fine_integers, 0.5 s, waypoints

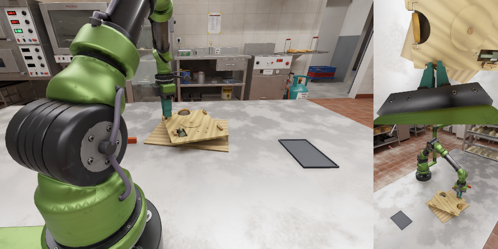R 478 -61 60, 0 -1 -100, -90 -43 0, 11. Camera -174 -122 314, 90 -2 -43, -3 -100 -1
47771,-6106,5978,26542,-16733,58,1123

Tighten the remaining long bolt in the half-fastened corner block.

48004,-6041,5973,28258,-13664,59,1123
